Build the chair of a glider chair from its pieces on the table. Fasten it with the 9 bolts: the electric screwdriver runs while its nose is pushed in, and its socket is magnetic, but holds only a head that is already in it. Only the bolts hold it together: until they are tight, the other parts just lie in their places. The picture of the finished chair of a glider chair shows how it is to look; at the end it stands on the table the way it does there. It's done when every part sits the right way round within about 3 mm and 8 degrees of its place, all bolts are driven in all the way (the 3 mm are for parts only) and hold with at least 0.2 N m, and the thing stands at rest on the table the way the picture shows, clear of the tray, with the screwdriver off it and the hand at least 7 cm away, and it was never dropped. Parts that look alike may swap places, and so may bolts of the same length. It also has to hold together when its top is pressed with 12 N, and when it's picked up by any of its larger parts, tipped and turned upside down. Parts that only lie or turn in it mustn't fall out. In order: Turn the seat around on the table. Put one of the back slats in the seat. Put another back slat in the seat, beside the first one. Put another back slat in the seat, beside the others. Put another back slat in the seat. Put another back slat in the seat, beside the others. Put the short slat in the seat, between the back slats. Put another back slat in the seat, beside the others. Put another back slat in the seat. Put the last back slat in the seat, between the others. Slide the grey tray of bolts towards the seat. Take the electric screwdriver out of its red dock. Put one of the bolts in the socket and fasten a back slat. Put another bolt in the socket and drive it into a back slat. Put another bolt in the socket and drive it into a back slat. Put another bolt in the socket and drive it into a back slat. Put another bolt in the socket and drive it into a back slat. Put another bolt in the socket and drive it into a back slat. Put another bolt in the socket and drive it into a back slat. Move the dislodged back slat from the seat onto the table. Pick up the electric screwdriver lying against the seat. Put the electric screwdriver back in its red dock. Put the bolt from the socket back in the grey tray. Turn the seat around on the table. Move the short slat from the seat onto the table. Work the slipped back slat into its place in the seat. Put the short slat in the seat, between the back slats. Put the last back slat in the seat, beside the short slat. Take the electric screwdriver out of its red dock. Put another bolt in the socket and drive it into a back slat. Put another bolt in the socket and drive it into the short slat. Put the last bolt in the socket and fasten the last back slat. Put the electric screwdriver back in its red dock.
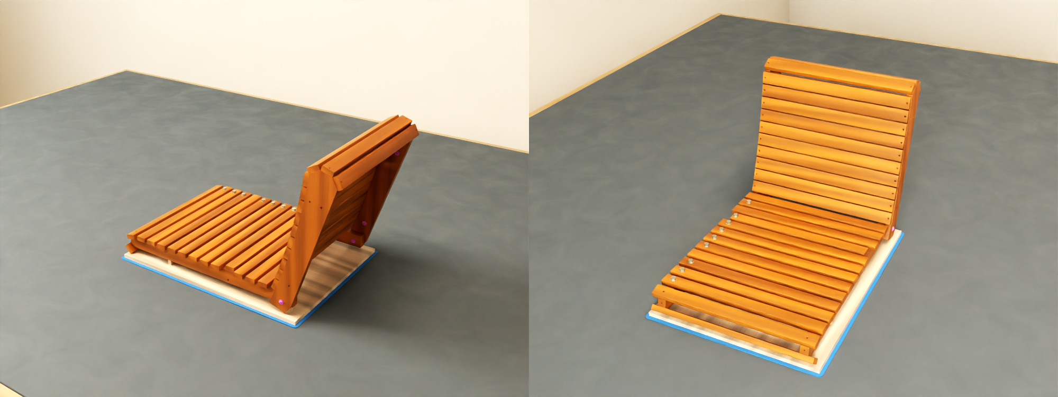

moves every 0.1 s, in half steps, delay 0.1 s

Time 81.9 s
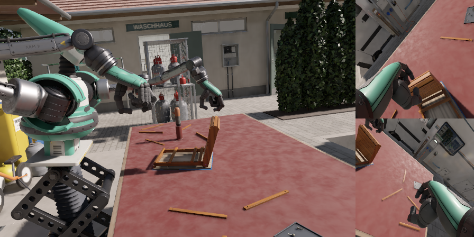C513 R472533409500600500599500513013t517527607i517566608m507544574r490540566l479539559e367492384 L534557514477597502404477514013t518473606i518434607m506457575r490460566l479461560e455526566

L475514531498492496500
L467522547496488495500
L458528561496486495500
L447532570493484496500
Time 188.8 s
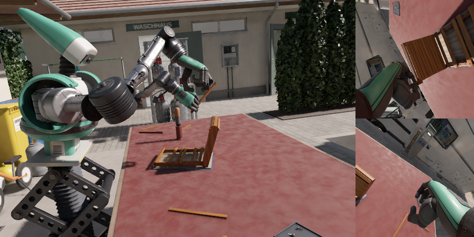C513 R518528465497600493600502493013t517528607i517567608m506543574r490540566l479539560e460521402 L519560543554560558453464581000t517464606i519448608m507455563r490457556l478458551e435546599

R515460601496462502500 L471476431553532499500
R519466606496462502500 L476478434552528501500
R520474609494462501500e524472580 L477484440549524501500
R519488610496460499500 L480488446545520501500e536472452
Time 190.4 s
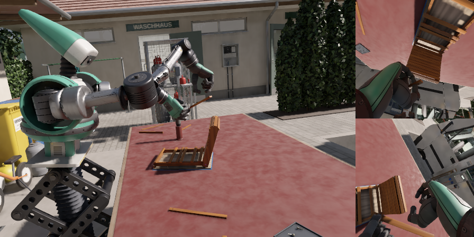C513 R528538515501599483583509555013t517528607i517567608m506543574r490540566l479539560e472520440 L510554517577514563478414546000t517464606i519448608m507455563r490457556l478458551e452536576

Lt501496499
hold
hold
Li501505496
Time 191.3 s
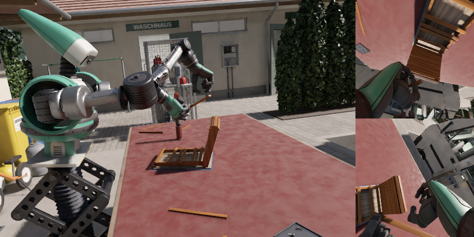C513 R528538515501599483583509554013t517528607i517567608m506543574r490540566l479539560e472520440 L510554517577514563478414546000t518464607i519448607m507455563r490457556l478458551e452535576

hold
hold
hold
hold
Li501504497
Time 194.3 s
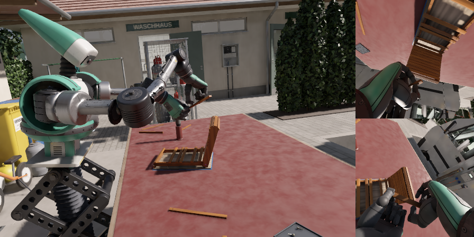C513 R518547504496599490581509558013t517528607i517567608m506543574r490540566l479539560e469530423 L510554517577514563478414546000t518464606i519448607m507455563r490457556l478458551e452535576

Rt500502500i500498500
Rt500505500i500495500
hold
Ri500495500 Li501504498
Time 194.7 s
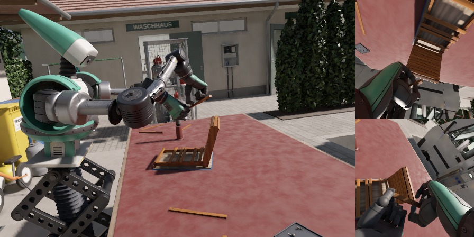C513 R518548504496599490581509558008t517530607i518564608m506543574r490540566l479539560e469530423 L510554517577514563478414546000t518464606i519448607m507455563r490457556l478458551e452535576

R498500499i500495500
Rt500501500i501495500
Rt500502500i501495500
Rt500503500i501495500
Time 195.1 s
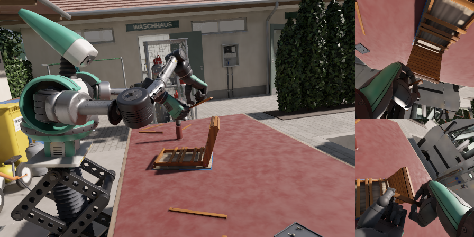C513 R518548504496599490581509558002t517533607i519558608m506543574r490540566l479539560e469530423 L510554517577514563478414546000t518464606i520448607m507455563r490457556l478458551e452535576

Rt500503500i500495500
Rt500500498i500498498l500500499
Rt501502497i501497497m500500497r500500497l500500498
Rl501500497
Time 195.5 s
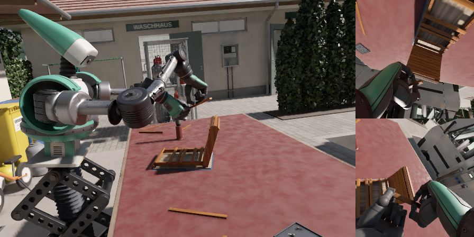C513 R518548504496599490581509558002t517533607i518557608m506543574r490540566l479539560e469530423 L510554517577514563478414546000t518464606i520448607m507455563r490457556l478458551e452535576

Rt501505498i501496498m500500497r500500497
Rt500504499m500500497r500500497l501500497
Rm500500497r500500497
Rm500500497
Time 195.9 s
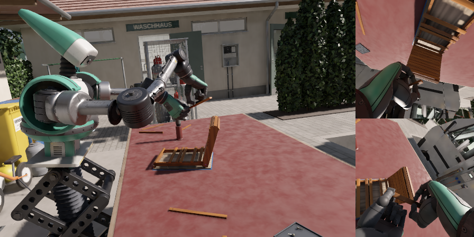C513 R518548504496599490581509558002t518534607i519557608m506544570r490540562l480539556e469530423 L510554517577514563478414546000t518464606i520448607m507455563r490457556l478458551e452535576

Rm500500497r500501498l500501499
Ri500496498l500501499
hold
Rr500501499l500501499
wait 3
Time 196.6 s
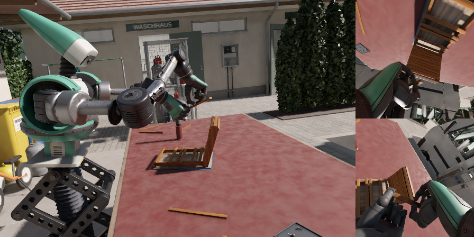C513 R518548504496599490581509558002t517533607i518557608m506544566r490541559l479541554e469530423 L510554517577514563478414546000t518464606i520447608m507455563r490457556l478458551e452535576

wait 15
Lt501498500i500502499
Lt500501500i500499500
hold
Lt500502500i500498500
Lt500502500i500498500
Lt500504500i500497500
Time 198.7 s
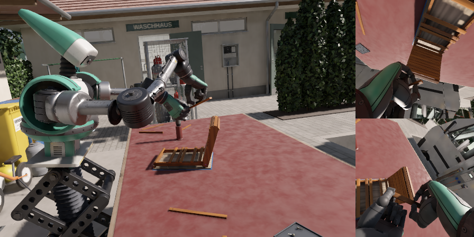C513 R518548504496599490581509558002t517533607i518557608m506544566r490541559l479541554e469530423 L510554517577514563478414546001t518466606i520446608m507455563r490457556l478458551e452535576

Lt500508500i499489500m500501505r500502503l500501501
Lt500507501i498489500m500502507r500502506l501502505
Lt500503500m500502508r500501504l500501504
Lm499500506r500499505l500501503
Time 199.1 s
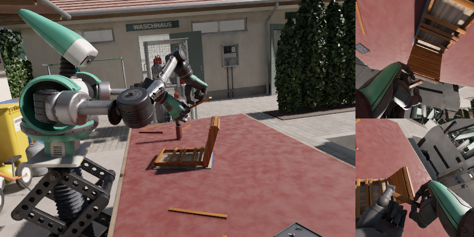C513 R518548504496599490581509558002t517533607i518557608m506544566r490541559l479541554e469530423 L510554517577514563478414546013t517473607i518435608m507457568r490459560l478460554e452535576

L497498498m499499505r500500505l501502503
L492498495l501502503
L483496486r500501503
L477494480l500500501
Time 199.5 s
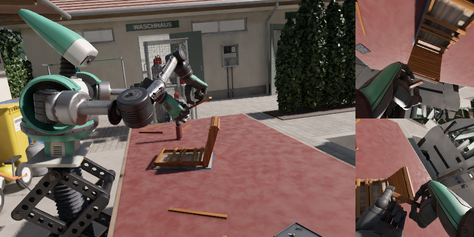C513 R518548504496599490581509558002t517533607i518557608m506544566r490541559l479541554e469530423 L509554517577514563478414546013t518473606i518433608m506456574r490459565l479462558e452535576

L479494481l500499501
hold
Ll500499501
hold
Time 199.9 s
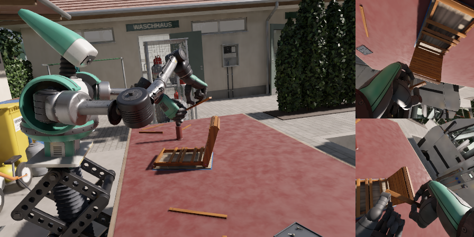C513 R518548504496599490581509558002t517533607i518557608m506544566r490541559l479541554e469530423 L506553514577514563478414546013t518473606i518433608m506456574r490460566l478461559e453535573

L500500500
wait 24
Rt500504498
hold
hold
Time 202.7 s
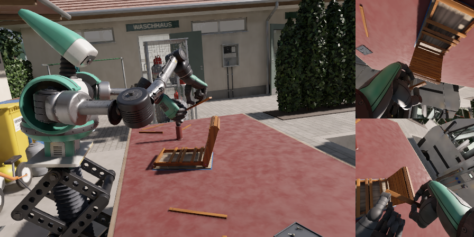C513 R518548504496599490581509558002t517533607i518557608m506544566r490541559l479541554e469530423 L506553514577514563478414546013t518473606i518433608m506456574r490460566l478461559e453535573

hold
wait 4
L493498496
L481496485
L465496484494498501500e500496488
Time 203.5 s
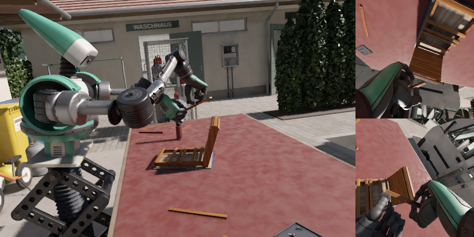C513 R518548504496599490581509558002t517533607i518557608m506544566r490541559l479541554e469530423 L506553514577514563478414546013t518473606i518433608m506456574r490460566l478461559e453535573

L451496492486490503500e498486499
R498504503503502499500 L445500519475480505500e492476526
R495518508504508501500 L451510554462472506500e480472563
R493532517508514503500 L462516583453466510500e464468596
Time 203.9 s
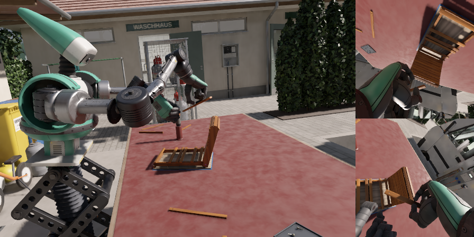C513 R518548504496599491581509558002t517533607i518557608m506544566r490541559l479541554e469530422 L497553513573521566477418552013t518473606i518433608m506456574r490460566l478461559e453533574

R491544525511520502500 L470516597450462510500e447478611
R485558531515526503500 L470518600449462512500
R480568535518530502500 L470518600449462512500
R478576538519534503500 L471520603449462512500
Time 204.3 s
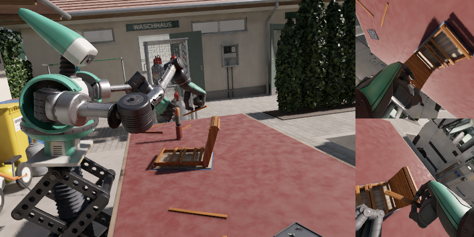C513 R516556509494600499588506547002t517533607i518557608m506544566r490541559l479541554e468535423 L490557530554548569467436570013t518473606i518433608m506456574r490460566l478461559e443530594

R478580541521536504500 L471518603450462510500
R479584543521538504500 L471518603450462510500
R479584543521538504500e488548518 L471518603450462510500
R480582542521536504500 L470520605450462510500
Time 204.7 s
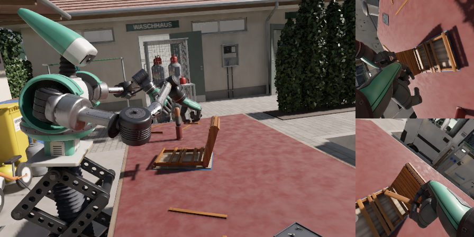C513 R511574519493598517598503522002t517533607i518557608m506544566r490541559l479541554e466548426 L482563553530577556449463578013t518473606i518433608m506456574r490460566l478461559e414534618

R479580539519536503500t501504498 L470522605450462510500
R478580538519534503500 L469522602452464512500
R480574535518532502500 L473520597455466511500
R484566528515528503500 L475516589460468510500
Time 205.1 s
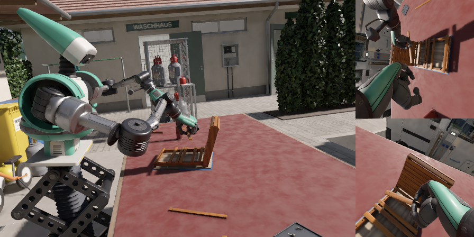C513 R508588526496595530600504501002t517533607i518557608m506544566r490541559l479541554e463556430 L476568570514592536434482573013t518473606i518433608m506456574r490460566l478461559e391528624

R486558522512520500500e486532517 L477516578464472508500
R490552515509514501500 L479514568471476505500
R495548508504508501500 L484512557473480504500
R498538503 L488510544478484505500
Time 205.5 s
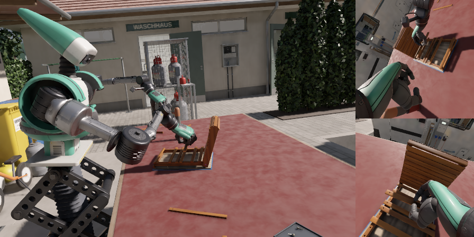C513 R505601532500592538599506486002t517533607i518557608m506544566r490541559l479541554e460563433 L471571585504599513421495561013t518473606i518433608m506456574r490460566l478461559e373520624

R499532502500502500500 L490508534483488503500
R499520502 L493506522491492503500
L495502511
hold
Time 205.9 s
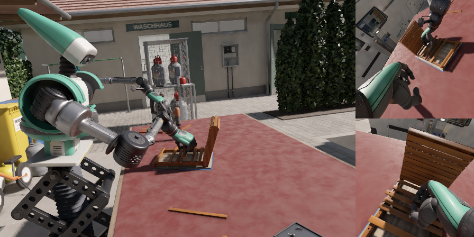C513 R505607532500592539599507484002t517533607i518557608m506544566r490541559l479541554e459566434 L469573592501600501416501554013t518473606i518433608m506456574r490460566l478461559e368517623

L498500499500500500500
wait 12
R500500500
hold
hold
hold
